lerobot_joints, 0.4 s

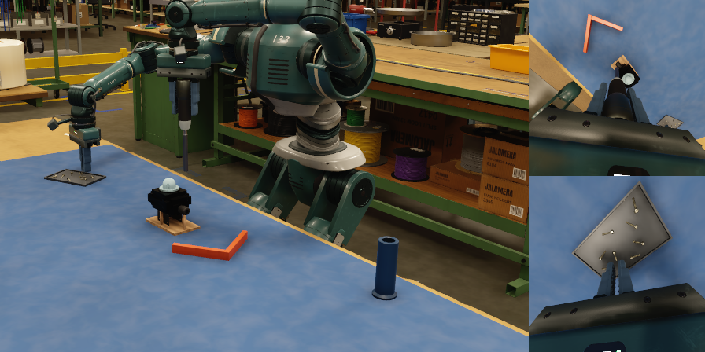R joints 66 64 -83 88 -100 76 27, 462 -395 794, -1 0 -100, -4 -100 0, 7. L joints 124 31 -112 97 -62 84 99, 452 128 1056, 0 1 -100, 64 -77 -1, 34. Torso joints 363. Base. Camera 1268 1432 1377, -60 -74 -30, -78 62 2
{"right_j1.pos": 66.4, "right_j2.pos": 64.0, "right_j3.pos": -82.7, "right_j4.pos": 88.2, "right_j5.pos": -100.0, "right_j6.pos": 76.0, "right_j7.pos": 26.7, "right_grip.pos": 7, "left_j1.pos": 124.1, "left_j2.pos": 31.0, "left_j3.pos": -112.1, "left_j4.pos": 97.1, "left_j5.pos": -62.0, "left_j6.pos": 84.3, "left_j7.pos": 98.8, "left_grip.pos": 31, "t1.pos": 362.8, "forward.pos": 0.0, "left.pos": 0.0, "turn_left.pos": 0.0}

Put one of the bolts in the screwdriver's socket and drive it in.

{"right_j1.pos": 66.3, "right_j2.pos": 63.7, "right_j3.pos": -82.8, "right_j4.pos": 87.6, "right_j5.pos": -100.0, "right_j6.pos": 75.8, "right_j7.pos": 26.5, "right_grip.pos": 8, "left_j1.pos": 124.1, "left_j2.pos": 31.0, "left_j3.pos": -112.1, "left_j4.pos": 97.1, "left_j5.pos": -62.0, "left_j6.pos": 84.4, "left_j7.pos": 98.8, "left_grip.pos": 0, "t1.pos": 362.9, "forward.pos": 0.0, "left.pos": 0.2, "turn_left.pos": 0.0}
